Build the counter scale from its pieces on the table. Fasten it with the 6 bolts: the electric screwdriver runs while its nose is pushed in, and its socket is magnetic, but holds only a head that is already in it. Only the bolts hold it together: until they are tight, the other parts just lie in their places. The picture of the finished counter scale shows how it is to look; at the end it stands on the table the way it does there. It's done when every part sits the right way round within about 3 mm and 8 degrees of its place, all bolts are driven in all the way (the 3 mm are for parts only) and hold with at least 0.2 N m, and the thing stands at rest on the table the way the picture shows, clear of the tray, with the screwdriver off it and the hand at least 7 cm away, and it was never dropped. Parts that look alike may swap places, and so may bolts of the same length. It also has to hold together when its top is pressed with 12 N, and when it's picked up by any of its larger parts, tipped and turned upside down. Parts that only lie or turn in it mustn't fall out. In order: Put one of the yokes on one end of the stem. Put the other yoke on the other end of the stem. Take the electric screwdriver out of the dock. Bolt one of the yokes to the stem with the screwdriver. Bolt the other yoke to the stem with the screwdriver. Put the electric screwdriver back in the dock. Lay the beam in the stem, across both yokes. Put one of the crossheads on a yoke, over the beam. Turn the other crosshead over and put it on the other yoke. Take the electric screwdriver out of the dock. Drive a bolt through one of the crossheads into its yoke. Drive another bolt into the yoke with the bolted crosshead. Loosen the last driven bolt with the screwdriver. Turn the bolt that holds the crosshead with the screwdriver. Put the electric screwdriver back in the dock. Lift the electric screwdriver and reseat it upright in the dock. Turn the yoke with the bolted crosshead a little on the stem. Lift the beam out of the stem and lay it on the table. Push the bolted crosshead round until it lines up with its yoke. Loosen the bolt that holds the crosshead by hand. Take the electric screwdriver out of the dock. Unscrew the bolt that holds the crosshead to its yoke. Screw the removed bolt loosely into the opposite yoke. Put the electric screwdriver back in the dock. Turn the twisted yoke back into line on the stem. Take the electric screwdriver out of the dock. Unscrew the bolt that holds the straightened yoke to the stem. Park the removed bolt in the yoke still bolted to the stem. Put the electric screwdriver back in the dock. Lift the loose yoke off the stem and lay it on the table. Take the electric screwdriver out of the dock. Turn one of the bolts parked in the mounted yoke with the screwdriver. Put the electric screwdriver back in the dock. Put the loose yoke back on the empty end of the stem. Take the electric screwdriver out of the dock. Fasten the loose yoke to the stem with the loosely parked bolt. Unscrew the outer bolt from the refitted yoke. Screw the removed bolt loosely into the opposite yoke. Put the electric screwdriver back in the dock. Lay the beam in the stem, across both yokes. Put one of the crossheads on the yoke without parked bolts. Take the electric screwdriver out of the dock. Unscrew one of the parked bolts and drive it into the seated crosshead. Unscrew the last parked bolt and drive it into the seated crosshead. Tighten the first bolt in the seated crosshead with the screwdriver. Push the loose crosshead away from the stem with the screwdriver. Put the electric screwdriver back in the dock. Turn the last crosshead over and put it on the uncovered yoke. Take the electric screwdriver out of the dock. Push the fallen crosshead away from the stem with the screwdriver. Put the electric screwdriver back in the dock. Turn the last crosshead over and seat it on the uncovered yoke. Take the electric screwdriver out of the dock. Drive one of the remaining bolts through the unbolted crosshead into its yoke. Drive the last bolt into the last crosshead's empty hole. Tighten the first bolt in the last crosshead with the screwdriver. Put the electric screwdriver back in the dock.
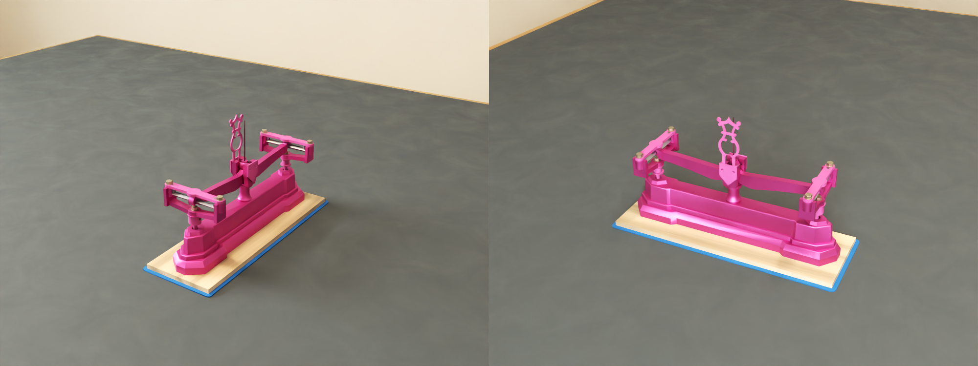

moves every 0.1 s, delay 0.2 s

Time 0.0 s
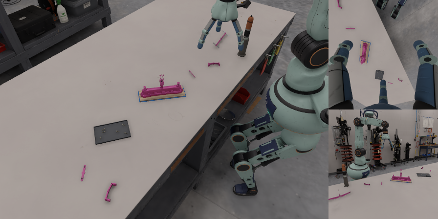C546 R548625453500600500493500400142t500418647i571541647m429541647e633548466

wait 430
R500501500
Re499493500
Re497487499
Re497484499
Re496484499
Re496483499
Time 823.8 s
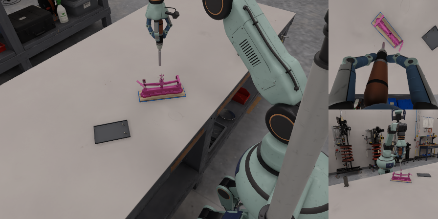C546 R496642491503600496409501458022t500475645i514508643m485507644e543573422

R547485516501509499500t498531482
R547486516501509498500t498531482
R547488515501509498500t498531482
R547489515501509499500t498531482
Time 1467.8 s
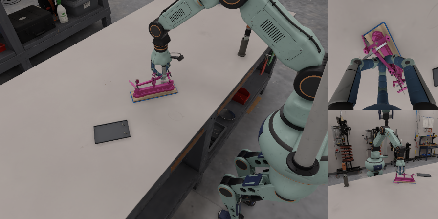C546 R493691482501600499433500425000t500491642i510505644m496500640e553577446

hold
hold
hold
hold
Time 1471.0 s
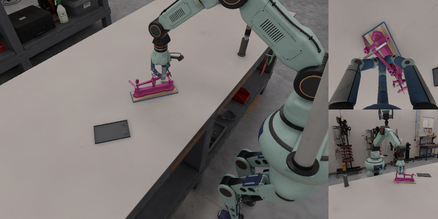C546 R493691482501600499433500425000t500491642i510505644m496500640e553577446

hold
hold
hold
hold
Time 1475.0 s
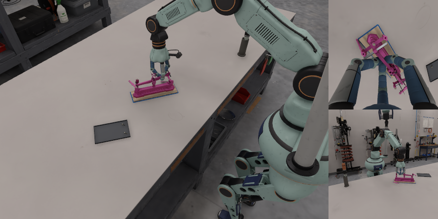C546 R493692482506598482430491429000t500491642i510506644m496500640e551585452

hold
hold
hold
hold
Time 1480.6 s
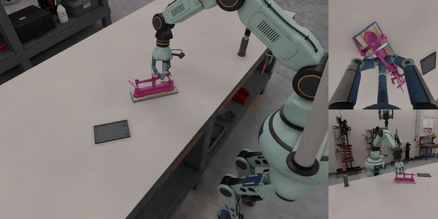C546 R493691482495597475431478431000t500491642i510506644m496500640e554583454

hold
hold
hold
hold
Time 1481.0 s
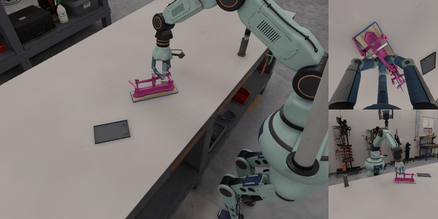C546 R493691482495597475431478431000t500491642i510506644m496500640e554583454

hold
hold
hold
hold
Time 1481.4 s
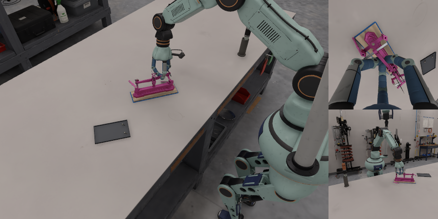C546 R493691482495597475431478431000t500491642i510506644m496500640e554583454

hold
hold
hold
hold
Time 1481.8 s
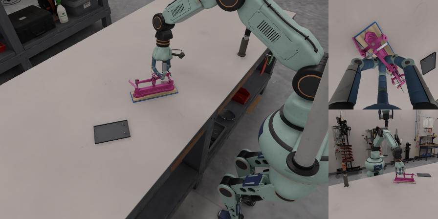C546 R493691482495597475431478431000t500491642i510506644m496500640e554583454

hold
hold
hold
hold
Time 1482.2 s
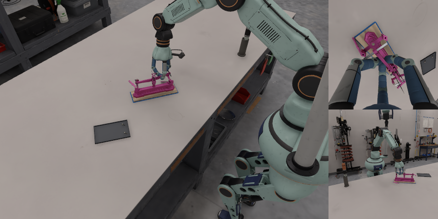C546 R493691482495597475431478431000t500491642i510506644m496500640e554583454

hold
hold
hold
hold
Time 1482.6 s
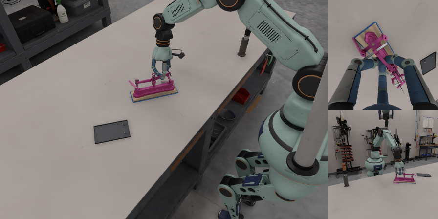C546 R493691482495597475431478431000t500491642i510506644m496500640e554583454

hold
hold
hold
hold
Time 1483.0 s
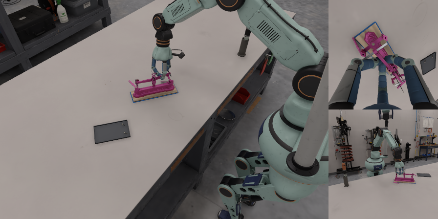C546 R493691482495597475431478431000t500491642i510506644m496500640e554583454

hold
hold
hold
hold
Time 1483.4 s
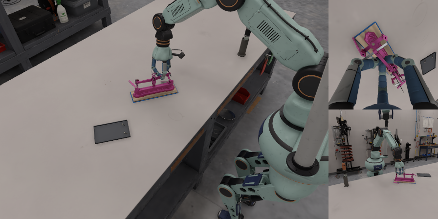C546 R493691482495597475431478431000t500491642i510506644m496500640e554583454

hold
hold
hold
hold
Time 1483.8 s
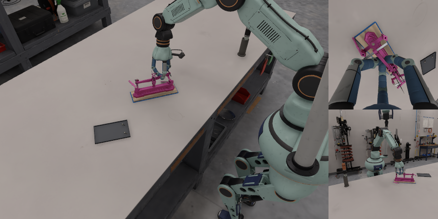C546 R493691482495597475431478431000t500491642i510506644m496500640e554583454

hold
hold
hold
hold
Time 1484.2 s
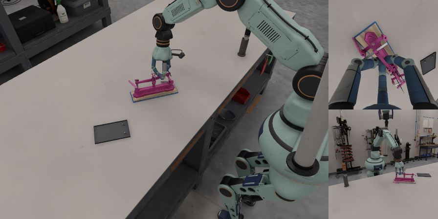C546 R493691482495597475431478431000t500491642i510506644m496500640e554583454

hold
hold
hold
hold
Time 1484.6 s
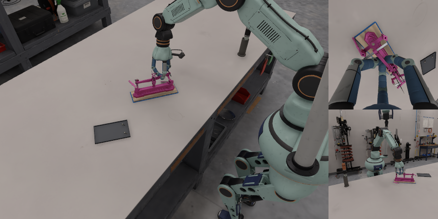C546 R493691482495597475431478431000t500491642i510506644m496500640e554583454

hold
hold
hold
hold
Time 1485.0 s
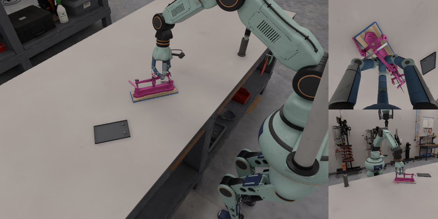C546 R493691482495597475431478431000t500491642i510506644m496500640e554583454

hold
hold
hold
hold
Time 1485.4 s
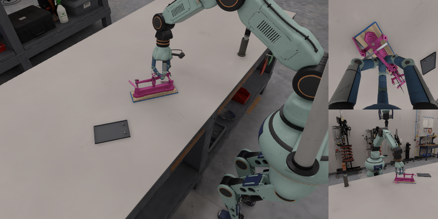C546 R493691482495597475431478431000t500491642i510506644m496500640e554583454

hold
hold
hold
hold
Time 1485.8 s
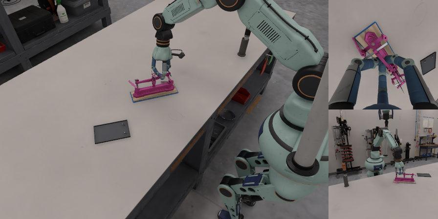C546 R493691482495597475431478431000t500491642i510506644m496500640e554583454

hold
hold
hold
hold
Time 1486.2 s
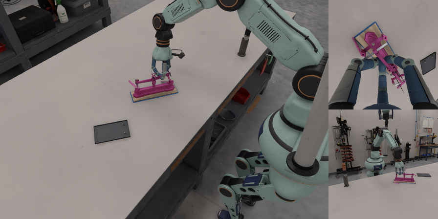C546 R493691482495597475431478431000t500491642i510506644m496500640e554583454

hold
hold
hold
hold
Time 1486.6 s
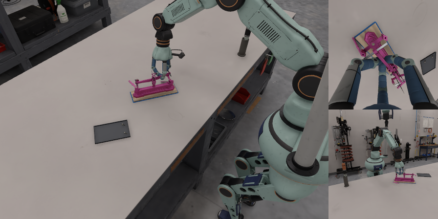C546 R493691482495597475431478431000t500491642i510506644m496500640e554583454

hold
hold
hold
hold
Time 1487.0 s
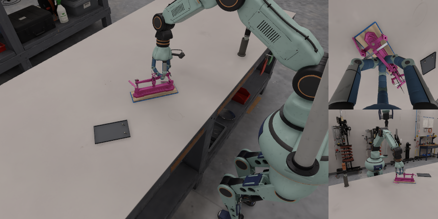C546 R493691482495597475431478431000t500491642i510506644m496500640e554583454

hold
hold
hold
hold
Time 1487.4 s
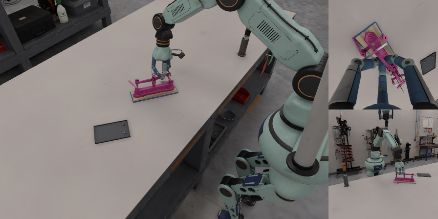C546 R493691482495597475431478431000t500491642i510506644m496500640e554583454

hold
hold
R500499501499500501500
hold
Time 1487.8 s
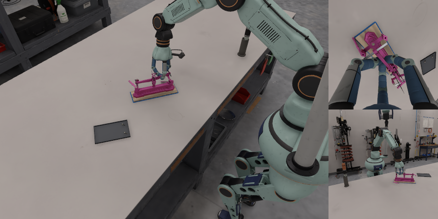C546 R493691482495597475431478431000t500491642i510506644m496500640e554583454

R500498501499500502500
R500498500499500503500
R500498500499500503500
R500498500499500503500
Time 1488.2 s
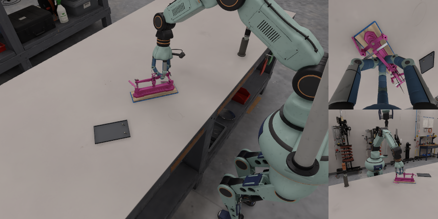C546 R493691482492596473432475431000t500491642i509506644m495500640e555582455

R500498500499500503500
R500498500499500503500
R501498500499500503500
R501498500499500503500
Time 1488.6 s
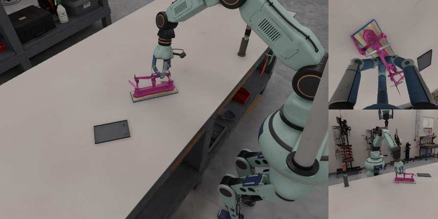C546 R493690482488595472433471431000t500491642i509506644m495499640e556581455

R500497501
R500496501
R500497501
R500498501
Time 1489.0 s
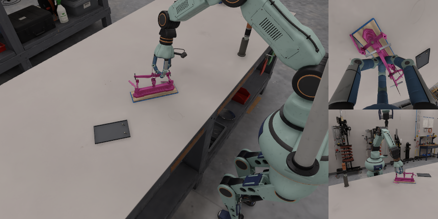C546 R493689482486595471434469431000t500491642i509506644m495499640e557580455

hold
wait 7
R499499500
R499498500
R500496501
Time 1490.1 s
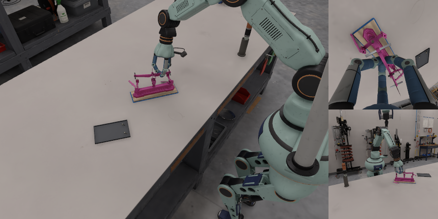C546 R493688483486595471434469431000t500491642i509506644m495499640e557580455

R500494503
R499493504
R499492505
R499491505
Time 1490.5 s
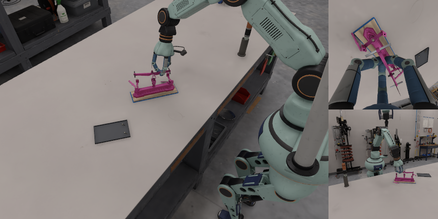C546 R493686484486595471434469431000t500491642i509506644m495499640e558579455

R498491505
R498493505
R499496503
R500497502
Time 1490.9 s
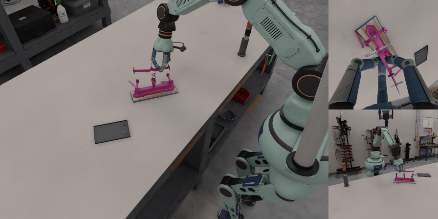C546 R492682486486595471434469431000t500491642i509506644m495499640e558579456

hold
hold
hold
hold
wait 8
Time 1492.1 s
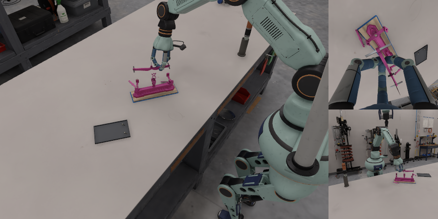C546 R492682486486595471434469431000t500491642i509506644m495499640e559579456

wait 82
R501500501
R505501505
R510502511501500501500
R516504520
R523505528501501500500
R529508534501501500500
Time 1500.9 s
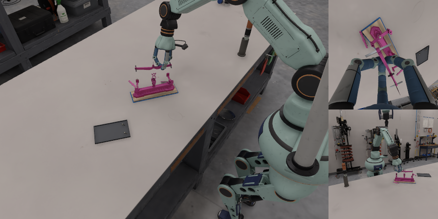C546 R495682490485595472434469431000t500491642i509506644m495499640e560579457

R533511538
R533514539502500500500
R532517538
R531519537
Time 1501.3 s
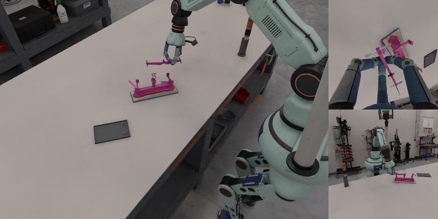C546 R508687505485595473434470432000t500491642i509506644m495499640e565581464

R531521536501500501500
R530524534502500501500
R526525530502500501500
R522525526
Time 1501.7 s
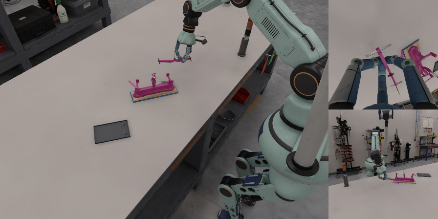C546 R522696522484595474434470431000t500491642i509506644m495499640e570589474

R517522520502500500500
R511517512
R506512506
R502508503
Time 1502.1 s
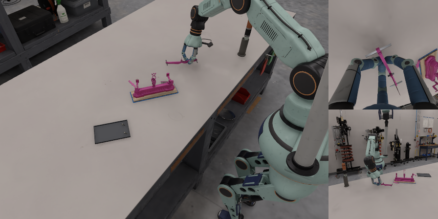C546 R531707533484596476434471430000t500491642i509506644m495499640e574600482

R500505501
R500502500
hold
hold
